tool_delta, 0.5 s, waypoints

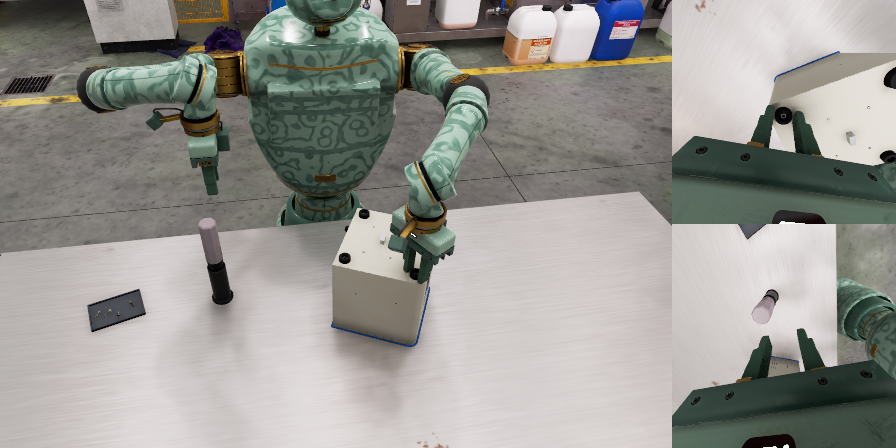R -242 611 820, 0 100 1, -15 -1 99, 36. L 149 703 668, -1 100 1, -63 -1 78, 27. Base. Camera 1667, 0 66 75, 100 0 0

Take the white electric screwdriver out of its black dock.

R500500500500500500500 L497500486500500500509 B500500500
